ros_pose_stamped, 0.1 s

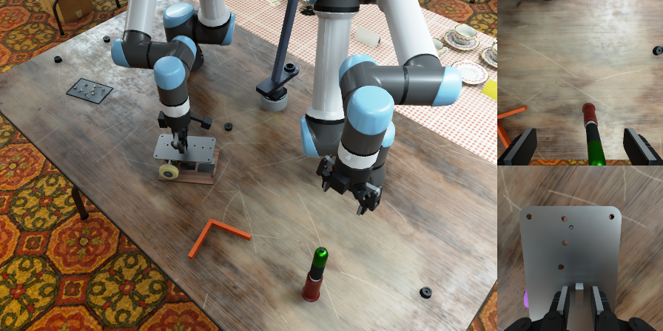R 428 3 884, -1 0 -100, 80 61 -1, 23. L 381 520 1061, 0 0 -100, 0 100 0, 85. Camera 925 739 1859, -46 -43 -78, -68 73 0
right_pose: {position: {x: 0.4283, y: 0.0029, z: 0.8845}, orientation: {x: -0.444, y: -0.896, z: 0.002, w: 0.003}}
right_gripper: {position: 0.0226}
left_pose: {position: {x: 0.3806, y: 0.5196, z: 1.0608}, orientation: {x: 0.000, y: -1.000, z: 0.001, w: 0.002}}
left_gripper: {position: 0.0854}

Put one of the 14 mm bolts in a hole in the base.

right_pose: {position: {x: 0.4281, y: -0.0028, z: 0.9025}, orientation: {x: -0.444, y: -0.896, z: 0.002, w: 0.003}}
left_pose: {position: {x: 0.3806, y: 0.5196, z: 1.0609}, orientation: {x: 0.000, y: -1.000, z: 0.000, w: 0.002}}
